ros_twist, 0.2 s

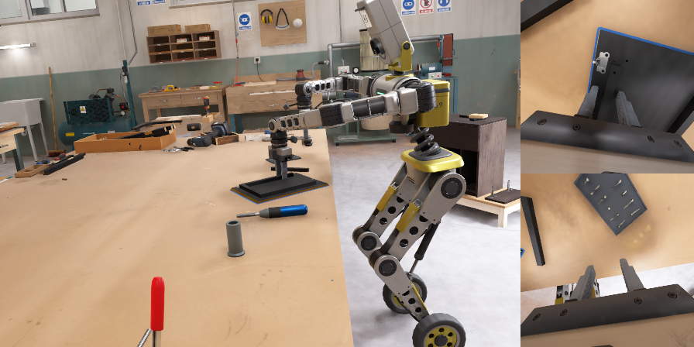R 353 -354 124, 0 0 -100, -16 -99 0, 45. L 511 -56 22, 0 -1 -100, -42 91 0, 34. Base. Camera 696 1739 521, -5 -96 -26, -99 8 -8

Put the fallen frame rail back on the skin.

right_twist: {linear: {x: 0.041, y: 0.033, z: -0.016}, angular: {x: 0.15, y: -0.06, z: -0.09}}
right_gripper: {position: 0.045}
left_twist: {linear: {x: 0.002, y: 0.005, z: 0.036}, angular: {x: 0.00, y: 0.00, z: 0.00}}
left_gripper: {position: 0.034}
cmd_vel: {linear: {x: 0.000, y: 0.000}, angular: {z: 0.00}}
